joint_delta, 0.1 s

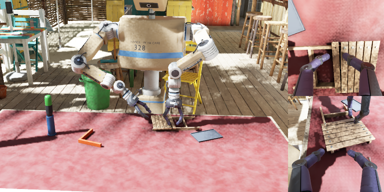R joints 53 31 -106 106 -11 -16 140, 270 8 45, 9 76 -65, 99 -12 0, 58, tips 0 -37 146, 0 37 147. L joints 87 13 -123 100 -58 -16 -83, 355 163 39, 11 2 -99, 20 -98 0, 31, tips 0 25 146, 0 -23 147. Torso joints 536. Base. Camera 1926 194 828, -92 -12 -37, -13 99 0

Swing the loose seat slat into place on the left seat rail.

R500500500500501499499499t500501500i500500500 L504501502504496502503501t500501500i500500500 B500500500
